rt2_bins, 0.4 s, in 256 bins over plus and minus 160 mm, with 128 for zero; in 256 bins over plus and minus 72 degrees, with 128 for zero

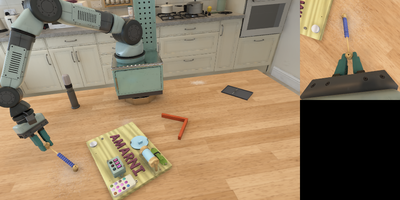R 386 -399 67, 20 27 -94, 81 -59 0, 19. Camera 945 -31 575, -84 8 -54, 13 99 -7

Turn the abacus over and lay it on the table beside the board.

0 125 122 103 106 143 126 209
